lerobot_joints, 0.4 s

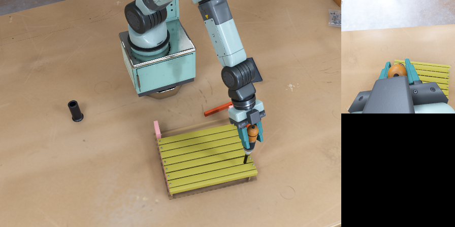R joints -23 34 -8 105 0 13 9, 561 127 251, 47 7 -88, 15 -99 0, 39. Camera 1105 -281 1219, -60 17 -78, 33 94 -5
{"j1.pos": -22.9, "j2.pos": 33.7, "j3.pos": -7.6, "j4.pos": 104.8, "j5.pos": -0.3, "j6.pos": 13.5, "j7.pos": 9.3, "grip.pos": 41}

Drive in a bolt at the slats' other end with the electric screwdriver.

{"j1.pos": -19.5, "j2.pos": 34.4, "j3.pos": -0.3, "j4.pos": 104.5, "j5.pos": -2.0, "j6.pos": 11.1, "j7.pos": 2.8, "grip.pos": 31}
